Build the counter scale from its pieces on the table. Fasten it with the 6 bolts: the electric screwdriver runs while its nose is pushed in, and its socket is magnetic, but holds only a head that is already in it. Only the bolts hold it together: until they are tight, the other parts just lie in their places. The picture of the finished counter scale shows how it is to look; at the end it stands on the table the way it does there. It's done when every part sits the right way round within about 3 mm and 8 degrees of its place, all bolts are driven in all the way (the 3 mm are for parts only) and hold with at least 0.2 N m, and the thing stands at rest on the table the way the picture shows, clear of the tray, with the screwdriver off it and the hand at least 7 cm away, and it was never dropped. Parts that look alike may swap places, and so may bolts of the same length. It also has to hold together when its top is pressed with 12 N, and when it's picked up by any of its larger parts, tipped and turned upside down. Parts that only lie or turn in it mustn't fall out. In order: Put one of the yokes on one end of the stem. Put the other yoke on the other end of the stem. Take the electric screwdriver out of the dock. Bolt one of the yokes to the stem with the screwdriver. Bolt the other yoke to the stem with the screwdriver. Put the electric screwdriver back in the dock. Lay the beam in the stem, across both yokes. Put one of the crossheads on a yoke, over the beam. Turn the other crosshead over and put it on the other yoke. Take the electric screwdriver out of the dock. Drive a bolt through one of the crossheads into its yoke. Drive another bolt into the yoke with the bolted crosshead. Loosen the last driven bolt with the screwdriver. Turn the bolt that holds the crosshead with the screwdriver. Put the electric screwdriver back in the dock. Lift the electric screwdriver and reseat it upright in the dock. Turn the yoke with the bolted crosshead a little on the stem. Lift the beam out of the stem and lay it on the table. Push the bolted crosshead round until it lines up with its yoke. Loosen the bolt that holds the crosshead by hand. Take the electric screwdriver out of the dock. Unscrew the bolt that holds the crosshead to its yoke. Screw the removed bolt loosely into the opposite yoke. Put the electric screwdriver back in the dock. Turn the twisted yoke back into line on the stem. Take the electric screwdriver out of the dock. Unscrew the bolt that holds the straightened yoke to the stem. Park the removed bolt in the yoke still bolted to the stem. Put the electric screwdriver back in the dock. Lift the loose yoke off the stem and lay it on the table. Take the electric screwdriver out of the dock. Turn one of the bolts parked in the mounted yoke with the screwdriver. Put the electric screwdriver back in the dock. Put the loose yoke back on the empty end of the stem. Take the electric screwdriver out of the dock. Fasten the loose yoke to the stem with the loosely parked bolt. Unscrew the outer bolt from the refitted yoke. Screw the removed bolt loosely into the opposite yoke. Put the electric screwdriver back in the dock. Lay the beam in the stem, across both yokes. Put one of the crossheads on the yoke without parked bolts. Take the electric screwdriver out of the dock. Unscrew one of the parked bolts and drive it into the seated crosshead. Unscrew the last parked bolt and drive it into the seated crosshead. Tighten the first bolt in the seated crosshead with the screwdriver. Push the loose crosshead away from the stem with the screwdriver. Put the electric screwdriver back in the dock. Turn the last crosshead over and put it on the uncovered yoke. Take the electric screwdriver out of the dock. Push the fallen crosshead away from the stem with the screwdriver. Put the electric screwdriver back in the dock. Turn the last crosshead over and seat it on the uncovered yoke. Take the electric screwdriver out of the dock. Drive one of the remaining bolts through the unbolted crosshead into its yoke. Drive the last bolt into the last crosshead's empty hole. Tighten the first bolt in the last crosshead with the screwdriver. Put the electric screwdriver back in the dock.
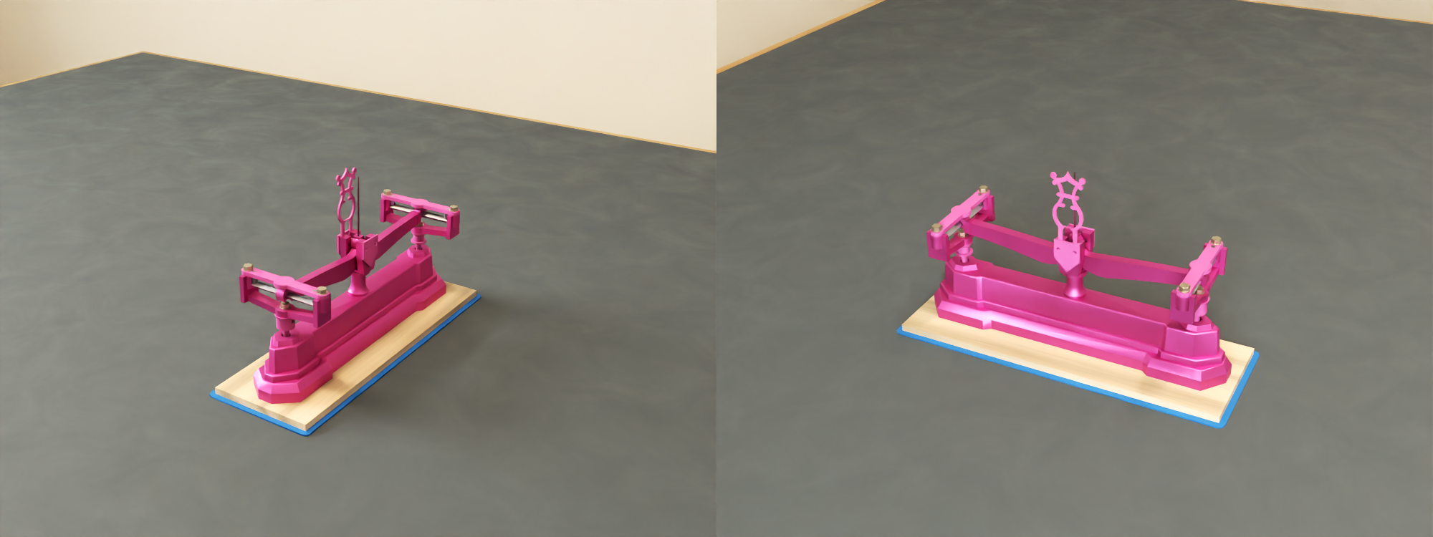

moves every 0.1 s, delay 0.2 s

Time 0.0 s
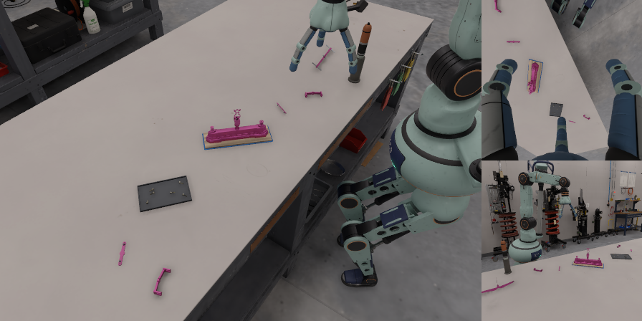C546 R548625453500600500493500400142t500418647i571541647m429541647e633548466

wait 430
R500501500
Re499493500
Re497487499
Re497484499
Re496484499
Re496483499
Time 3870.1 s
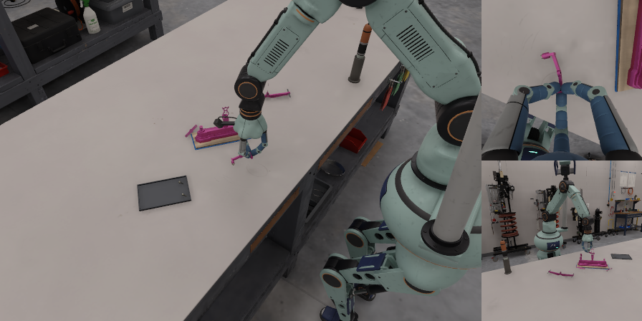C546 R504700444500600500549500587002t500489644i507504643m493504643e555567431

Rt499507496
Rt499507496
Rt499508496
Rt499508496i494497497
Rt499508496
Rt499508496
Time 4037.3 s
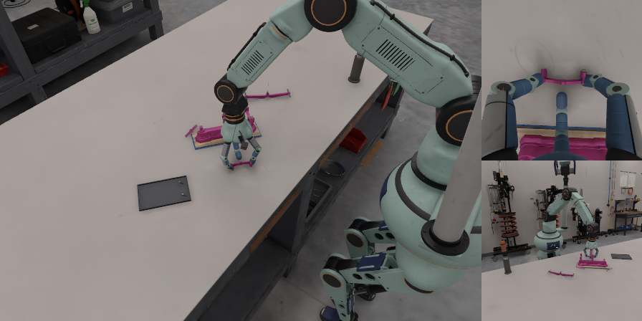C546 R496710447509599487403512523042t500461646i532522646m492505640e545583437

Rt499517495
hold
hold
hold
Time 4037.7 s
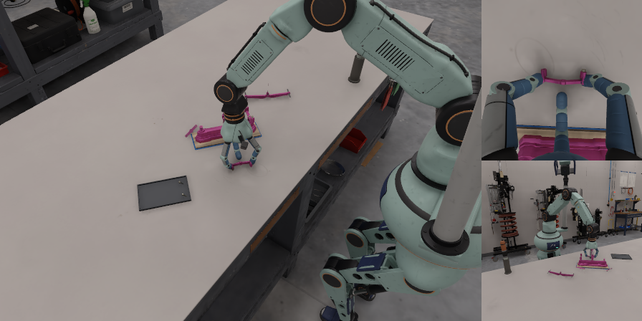C546 R496710447509599487403512522042t500461646i532522646m492505640e545583437

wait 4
Rt499512497i488486496
R499500500500500499500t500503499i497495499
Rt500499500i501501500m499501500
Rt500497500i503501500m497502500
R501500499
hold
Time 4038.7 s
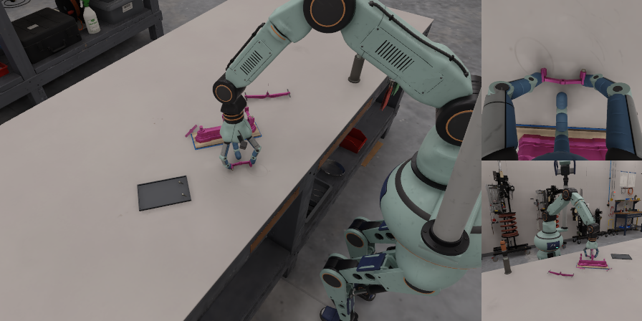C546 R496710447510599487403513522045t500459646i533523646m491505640e545583437

R500500500t500496500i505502500m489506503
Rt500496500i506501500m479512505
Rt500498500i504500500m479512505
Rt500502501i501498501m485509504
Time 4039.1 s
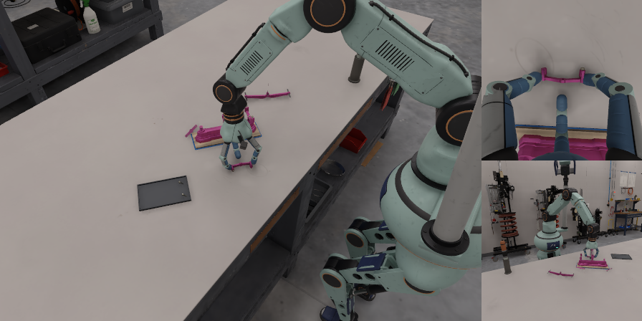C546 R496710447510599487403513522056t500455646i536524646m484509641e545583437

Rt500499500i503500500m482510503
R500501501m481511503
R500501501t500495500i505502500m476514503
Ri502501500m477514502
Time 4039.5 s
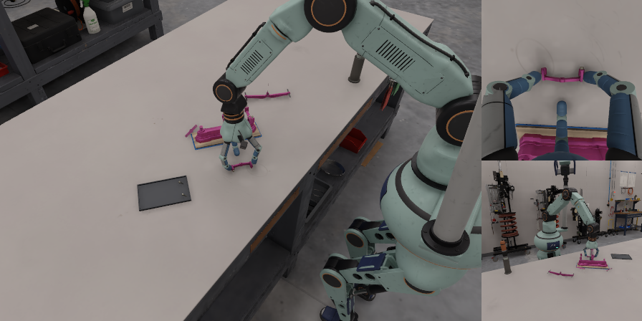C546 R496709447510599487403512522070t500454647i541524646m469518644e545583437

R500501500m477513502
R500501501m478513501
R500500501m481511500
R500498501
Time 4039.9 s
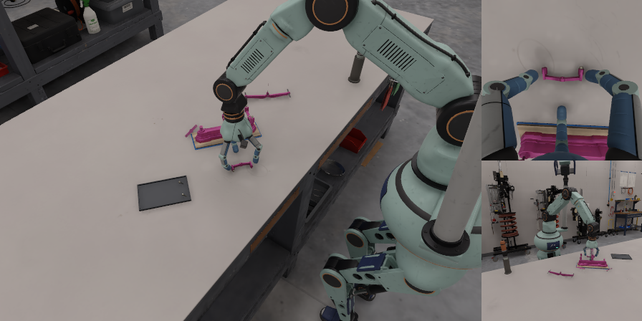C546 R496708446509599488403512522084t500450647i543525646m456525646e546582437

R500494501m489506500
R500489501m497502500
R500485500m511494501
R500484499m514492501
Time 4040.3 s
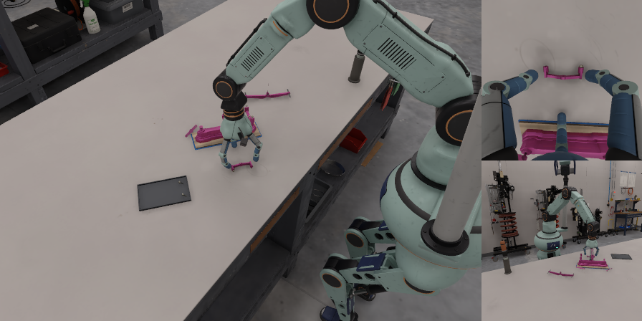C546 R496706447510599487403513522095t500450647i543525646m441534646e547580437

R500486499m512493500
R500493500
R500498500
hold
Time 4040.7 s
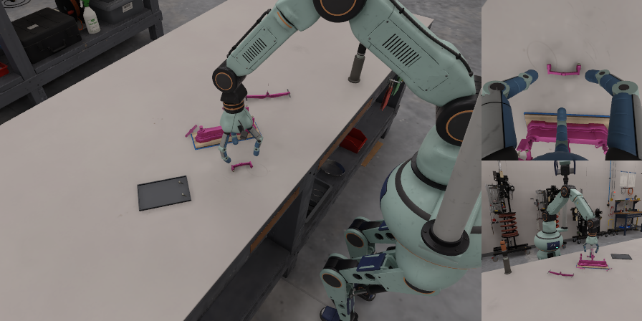C546 R496700447510599487403513522085t500450647i543525646m455526647e549577436

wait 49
Rt500501500i499499500m501499500
R502497502500501500500t500504500i496498500m504497500
R504492505500502500500t500506500i495497500m505497500
R509485510499504499500t500501500i498499500m502499500
R514479515499507498500t500510498i487492498m513493498
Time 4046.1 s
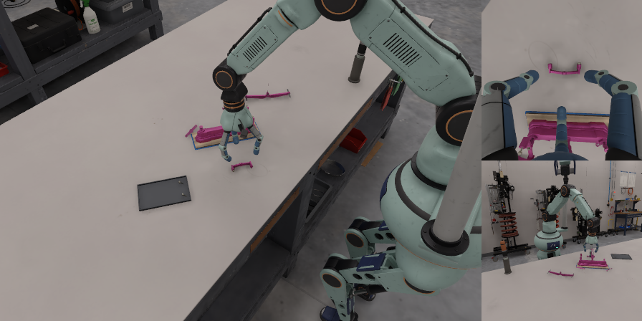C546 R497698448510599487404513524077t500454647i540523646m459523646e550575436

R520473521500509498500t500519495i476486493m524486493
R527470526500511498500t500530491i465480485m536480485
R531470530501512498500t500530488i466481481m534480481
R532471532501512498500t500490505i515509507m486508507
